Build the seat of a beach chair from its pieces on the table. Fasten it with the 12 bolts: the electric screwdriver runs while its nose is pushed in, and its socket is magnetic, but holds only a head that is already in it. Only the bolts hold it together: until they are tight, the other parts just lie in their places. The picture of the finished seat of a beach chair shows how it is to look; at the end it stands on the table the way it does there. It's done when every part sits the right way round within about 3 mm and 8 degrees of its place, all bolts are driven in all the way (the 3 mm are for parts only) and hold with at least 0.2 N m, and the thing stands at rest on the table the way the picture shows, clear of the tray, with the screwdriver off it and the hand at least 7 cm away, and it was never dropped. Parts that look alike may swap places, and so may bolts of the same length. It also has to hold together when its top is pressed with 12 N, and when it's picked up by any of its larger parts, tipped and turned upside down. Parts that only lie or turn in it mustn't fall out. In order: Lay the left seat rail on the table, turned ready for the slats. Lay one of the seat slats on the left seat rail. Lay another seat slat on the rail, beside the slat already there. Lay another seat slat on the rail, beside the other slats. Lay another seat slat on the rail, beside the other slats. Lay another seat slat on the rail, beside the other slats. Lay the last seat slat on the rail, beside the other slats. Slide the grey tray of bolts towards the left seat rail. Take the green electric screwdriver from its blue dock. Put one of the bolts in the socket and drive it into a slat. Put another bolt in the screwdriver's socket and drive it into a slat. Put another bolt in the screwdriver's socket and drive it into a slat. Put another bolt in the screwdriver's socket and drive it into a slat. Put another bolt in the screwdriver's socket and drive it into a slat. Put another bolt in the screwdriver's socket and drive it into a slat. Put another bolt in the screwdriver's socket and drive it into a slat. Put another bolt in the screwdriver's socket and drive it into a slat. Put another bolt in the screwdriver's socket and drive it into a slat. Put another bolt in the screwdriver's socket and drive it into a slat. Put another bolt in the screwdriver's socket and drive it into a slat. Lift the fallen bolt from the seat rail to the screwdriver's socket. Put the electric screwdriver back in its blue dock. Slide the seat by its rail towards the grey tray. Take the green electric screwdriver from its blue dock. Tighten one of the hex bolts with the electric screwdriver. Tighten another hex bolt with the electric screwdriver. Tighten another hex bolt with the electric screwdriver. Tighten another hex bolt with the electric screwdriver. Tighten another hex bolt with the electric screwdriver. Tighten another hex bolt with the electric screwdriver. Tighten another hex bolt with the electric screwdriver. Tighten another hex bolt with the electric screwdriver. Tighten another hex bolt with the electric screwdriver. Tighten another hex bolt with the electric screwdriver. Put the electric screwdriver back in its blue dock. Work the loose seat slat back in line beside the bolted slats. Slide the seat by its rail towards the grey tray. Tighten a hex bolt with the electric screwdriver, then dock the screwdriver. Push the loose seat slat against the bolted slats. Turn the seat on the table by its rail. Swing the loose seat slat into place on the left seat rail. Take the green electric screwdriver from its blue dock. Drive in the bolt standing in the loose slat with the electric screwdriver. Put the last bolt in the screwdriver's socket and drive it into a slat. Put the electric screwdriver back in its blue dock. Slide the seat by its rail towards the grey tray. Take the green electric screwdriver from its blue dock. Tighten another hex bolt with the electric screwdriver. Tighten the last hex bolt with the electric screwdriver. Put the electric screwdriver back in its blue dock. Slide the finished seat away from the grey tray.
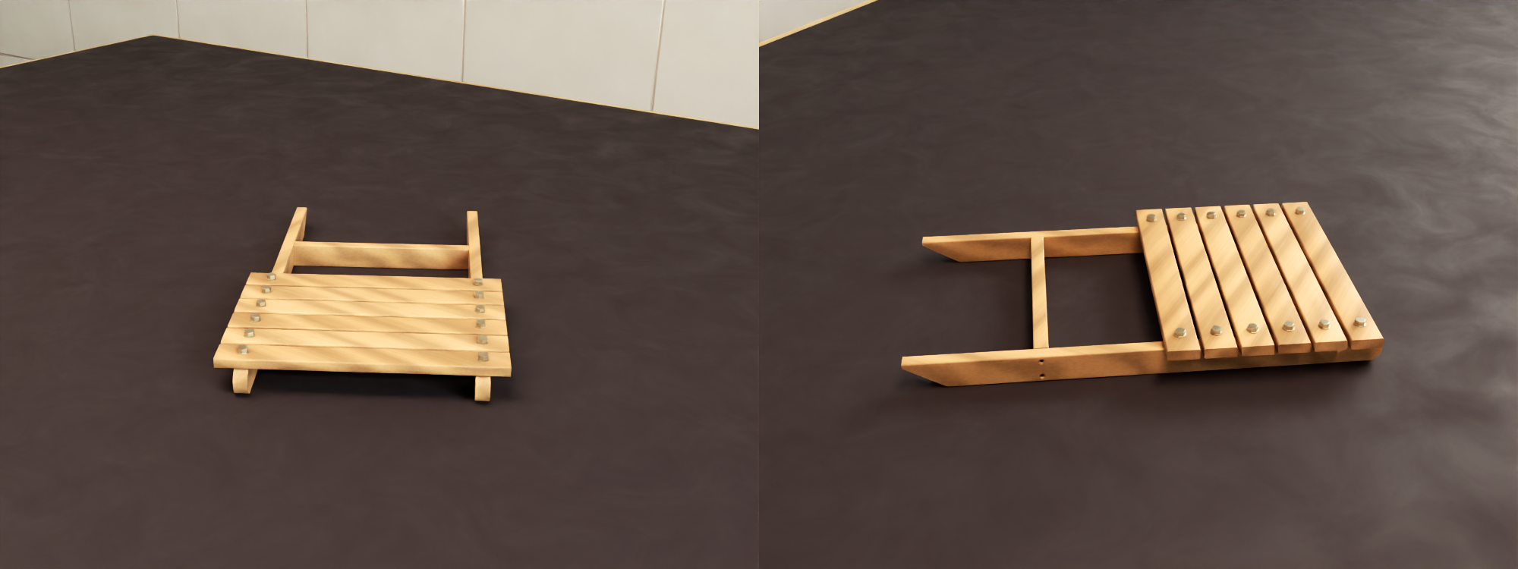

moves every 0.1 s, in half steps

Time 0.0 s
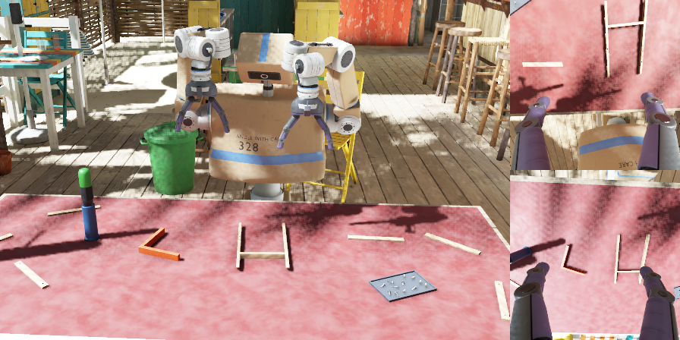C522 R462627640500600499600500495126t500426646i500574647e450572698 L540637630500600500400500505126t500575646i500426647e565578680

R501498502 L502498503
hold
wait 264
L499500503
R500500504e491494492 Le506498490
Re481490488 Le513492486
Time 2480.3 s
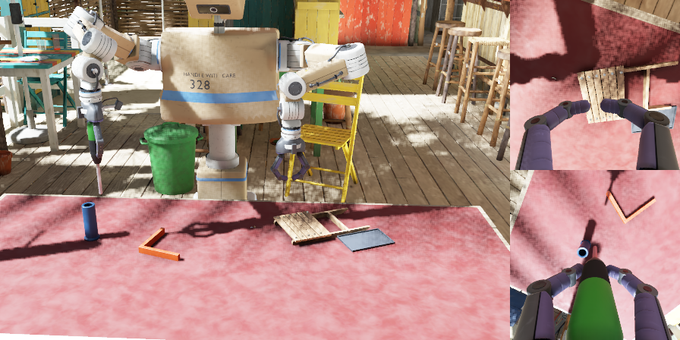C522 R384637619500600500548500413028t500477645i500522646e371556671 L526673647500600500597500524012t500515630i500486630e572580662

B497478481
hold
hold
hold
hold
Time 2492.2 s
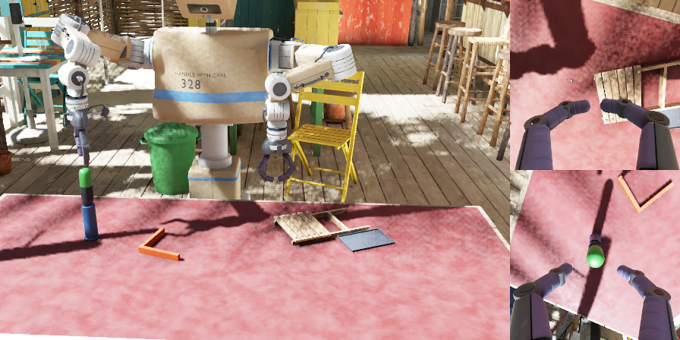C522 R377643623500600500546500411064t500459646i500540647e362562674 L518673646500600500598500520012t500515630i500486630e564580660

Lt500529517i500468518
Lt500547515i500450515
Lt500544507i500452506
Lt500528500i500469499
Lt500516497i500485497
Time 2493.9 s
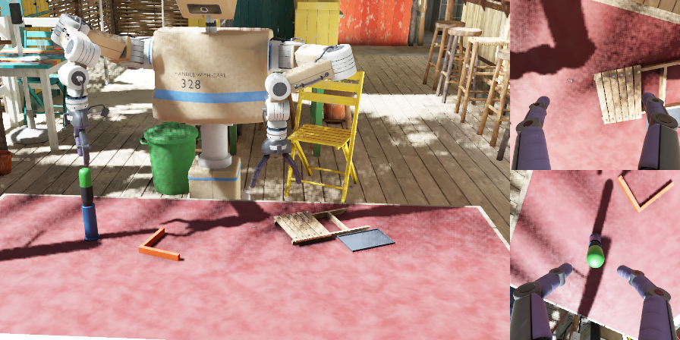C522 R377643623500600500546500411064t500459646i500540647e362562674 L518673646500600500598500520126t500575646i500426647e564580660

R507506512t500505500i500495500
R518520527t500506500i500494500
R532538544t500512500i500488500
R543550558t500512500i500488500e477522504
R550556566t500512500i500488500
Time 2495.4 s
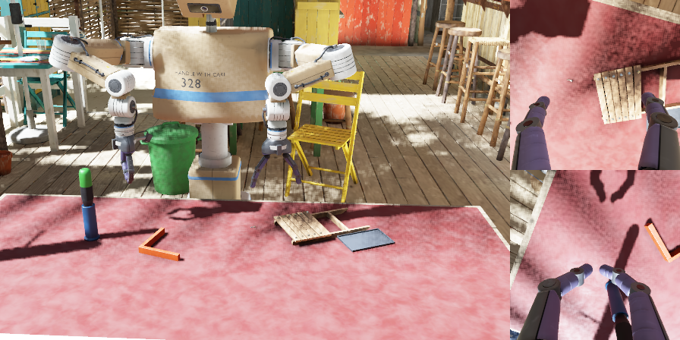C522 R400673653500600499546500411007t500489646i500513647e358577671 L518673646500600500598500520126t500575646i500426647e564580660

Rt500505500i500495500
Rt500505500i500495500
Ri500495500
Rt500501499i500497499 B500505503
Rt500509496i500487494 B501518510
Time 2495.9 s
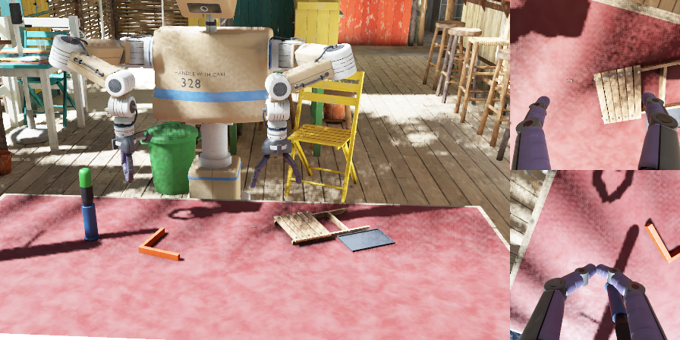C522 R401673653500600500546500411000t500494646i500508647e358577671 L519673646500600500598500521126t500575646i500426647e565580660

Rt500517491i500475486 B502534519
Rt500525485i500465477 B502546525
Rt500524485i500465476 B502552529
B502552529
B501544524
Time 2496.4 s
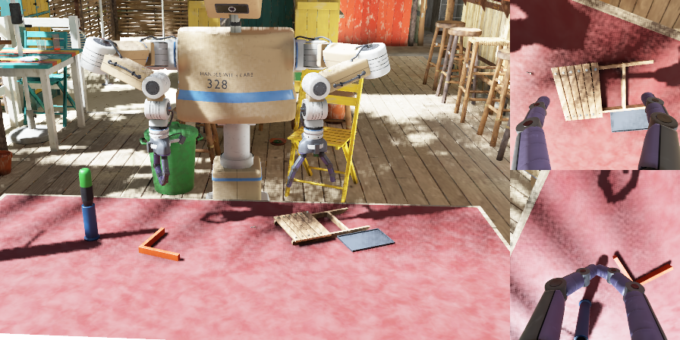C522 R432672646499600500554500416000t500497645i500507646e387577660 L550673649499600500596501529126t500575646i500426647e594580668

B501528516
B501514508
B502514509
B504526516
B507541524
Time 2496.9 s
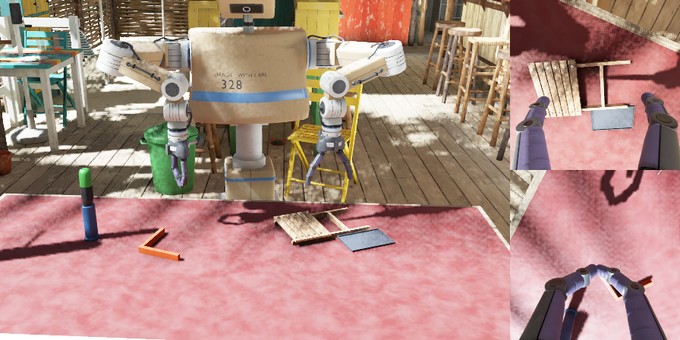C522 R446673643501600500558499418000t500497645i500507646e403577655 L563672652501600500594499534126t500575646i500426647e609580672

B508550529
B508551530
B508546527
B506534520
B503518510
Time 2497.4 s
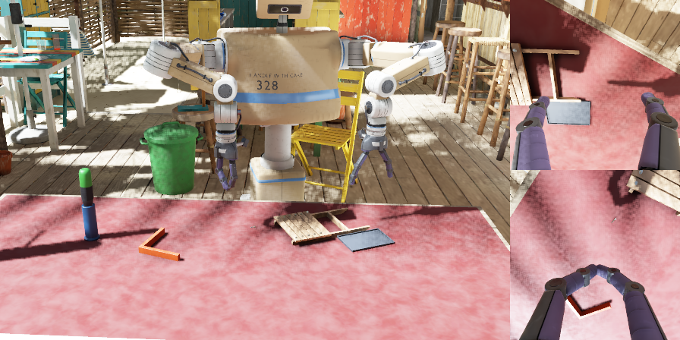C522 R481672637499600500565500424000t500497645i500507646e434577645 L598674657499600500590501543126t500575646i500426647e638580682

hold
hold
hold
hold
hold
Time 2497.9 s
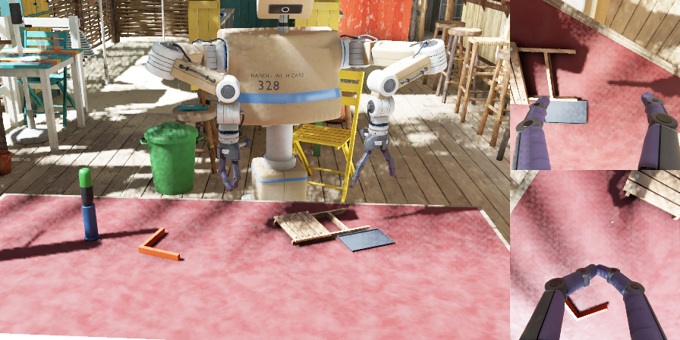C522 R482673637500600500566500425000t500497645i500507646e437577644 L598673658500600500590500543126t500575646i500426647e640580682

hold
hold
hold
hold
hold
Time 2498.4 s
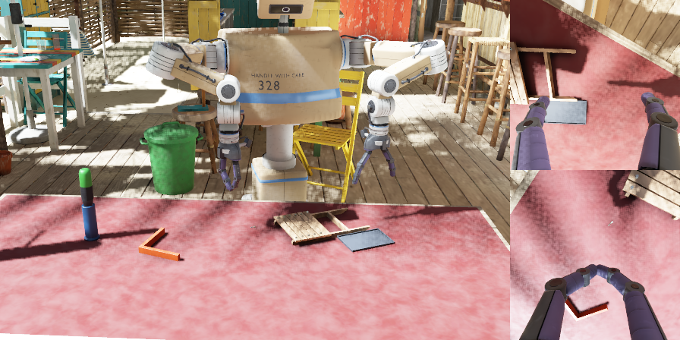C522 R482672637500600500566500425000t500497645i500507646e436577644 L598673658500600500590500543126t500575646i500426647e640580682

hold
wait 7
R507498500501500497500 L496498500500504500500t500494500i500505500
R529502495504504491500 L486498492500518500500
R553506488509508479500 L477500484499534503500t500492500i500510499
R578508478517514465500 L467502475500554504500t500496500i500504499
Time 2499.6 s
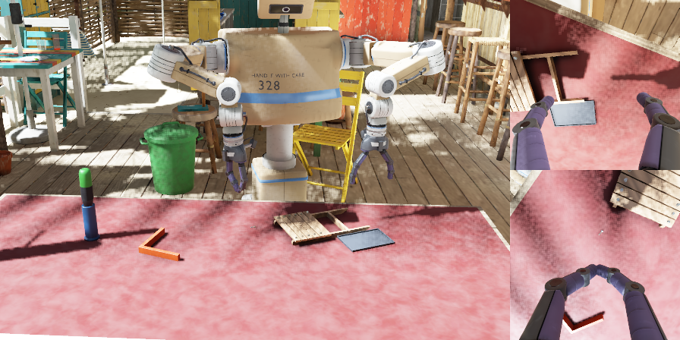C522 R490674635510599504562497422000t500497645i500507646e437579644 L595674655498600500596501527117t500567646i500434647e638580681

R592510472523518452500 L463504473499568505500t500490500i500510499
R600512470529522442500 L462502471498576504500t500491500i500505500
R599516471533524437500 L464502474496578505500t500492500i500512500
R601522474534522439500 L466500478496578505500t500494500i500506500e469492483
R599528480534520443500e534592503 L469500479494578506500t500495500i500513500
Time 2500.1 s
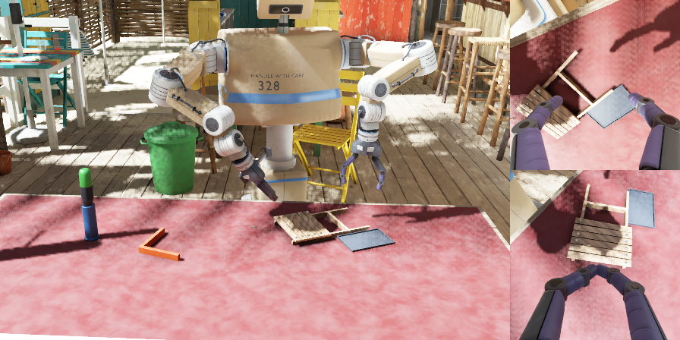C522 R518679628558578524544495410000t500497645i500507646e437596644 L585675648495600501591505459093t500555646i500446646e630580676

R595536489531516450500 L472500479494578506500t500494500i500506500
R585540495524512461500 L474498478494576506500t500493500i500512500
R570544506514508476500 L475500480494576506500t500493500i500506500
R555540512 L475500480491578505500t500493500i500512500
R538534513501502497500 L473500481491578505500t500493500i500505500e468490489
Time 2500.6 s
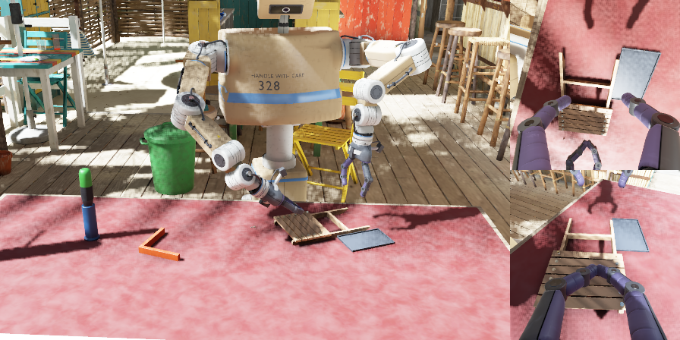C522 R537689628576558530537500407000t500497645i500507646e451615646 L578676642490600500543505410070t500545646i500459646e623578672

R523524512 L470500480491578505500t500493500i500512500
R509510508 L470502480491576505500t500493500i500510500
L470504480490578506500t500489500i500512500
L470506480489578504500t500488500i500510500
L472508479489576504500t500488500i500511500
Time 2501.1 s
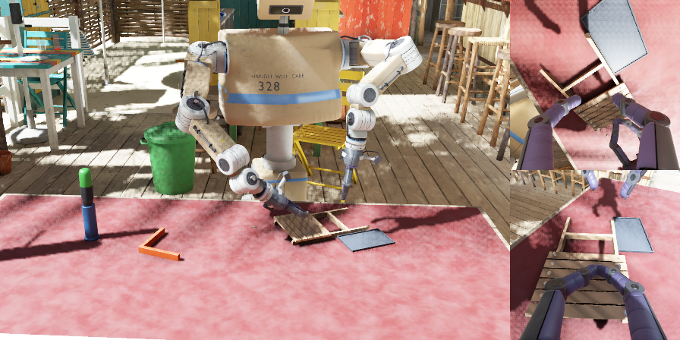C522 R539692629576558530536500407000t500497645i500507646e455618647 L571677636487599501474497403041t500531646i500474647e614577670

L469510479487576505500t500488500i500505500
L468512477485578506500t500495500i500505500
L468518477485578506500t500495500i500503500e466530490
Re507496500 L471524478487572505500t500497499i500506499
L476526482489560504500t500490497i500515495e470542492
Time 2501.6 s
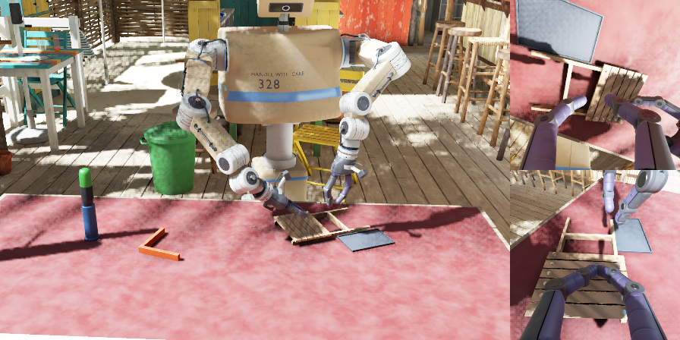C522 R539692629576558530536500407000t500497645i500507646e455616647 L563683630482598501421486441023t500521646i500482646e605581667

L482532485490544503500t500484494i500523491
L486536487492524502500t500501501i500497501
L488546495496510500500e474550499
L495540499
L499530503t500503501
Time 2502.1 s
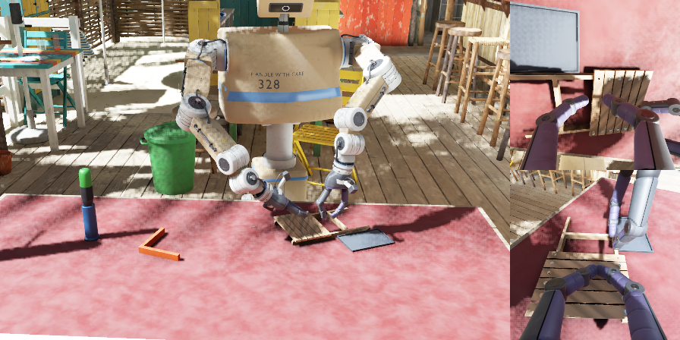C522 R539692629576558529536500407000t500497645i500507646e455617647 L560693627481598500412483455020t500519646i500482646e599592666

L502514503
hold
hold
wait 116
R500498504
R506502515
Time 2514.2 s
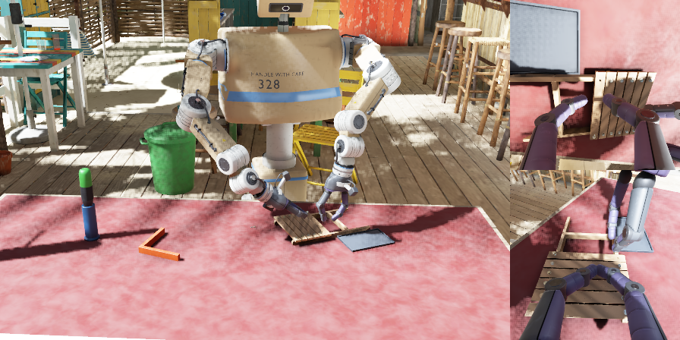C522 R539692629576558529536500407000t500497645i500507646e455617647 L560694627481598500412483455022t500519646i500481646e599593667

R514510529
R518520536
R517528534
R512528521
R505526513
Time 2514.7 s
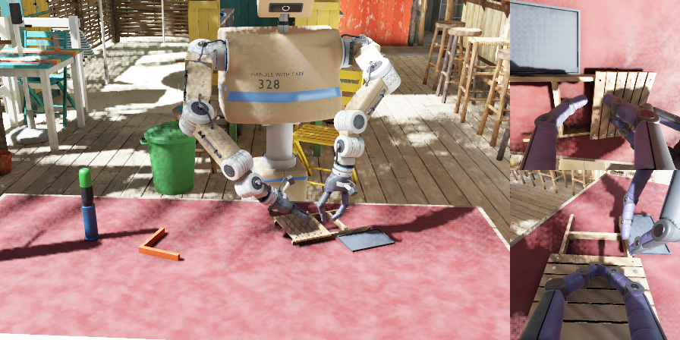C522 R543699635576558530536500407000t500497645i500507646e457621649 L560694627481598500412483455022t500519646i500481646e599593667

R502516508 L499498503
hold
hold
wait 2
R499498503
R499502503
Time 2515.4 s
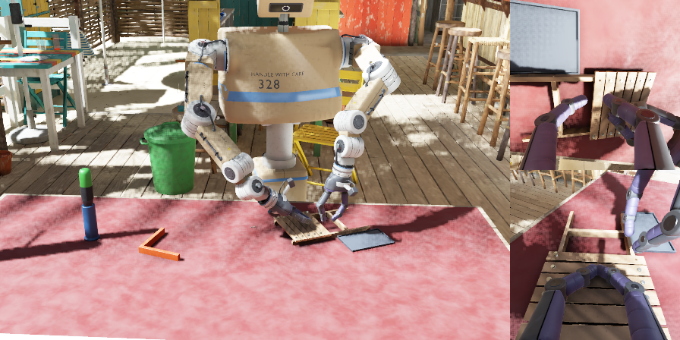C522 R543700636576558530536500407000t500497645i500507646e458623650 L560694627481598500412483455022t500519646i500481646e599593667

R500504504
R500502504
R500500504
R499500503
R499500503
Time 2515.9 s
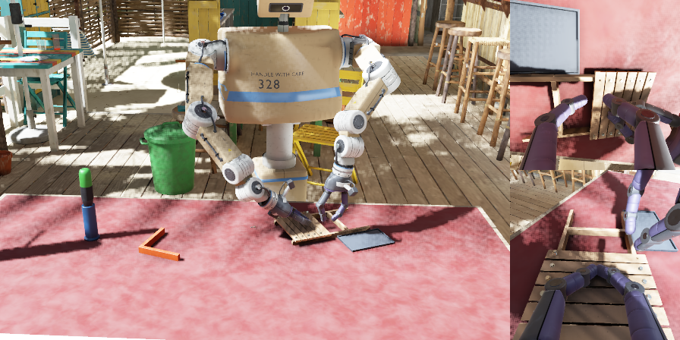C522 R543701636576558530536500407000t500497645i500507646e459623651 L560694627481598500412483455022t500519646i500481646e599593667

hold
R499502503
hold
hold
hold
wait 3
